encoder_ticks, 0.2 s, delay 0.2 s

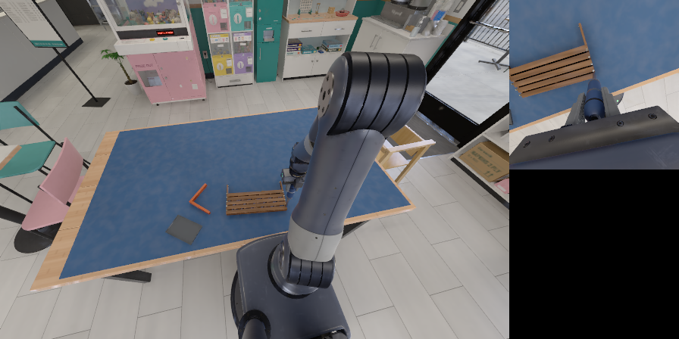R joints 19 26 119 0 35 -12, 345 -97 200, 0 0 -100, -11 -99 0, 30. Torso joints 578. Base. Camera 11 139 836, 59 -12 -80, -20 -98 0
2263,2343,3400,2049,2445,1908,30,578,0,0,2048

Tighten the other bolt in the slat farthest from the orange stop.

2275,2336,3401,2063,2453,1885,0,577,0,0,2048
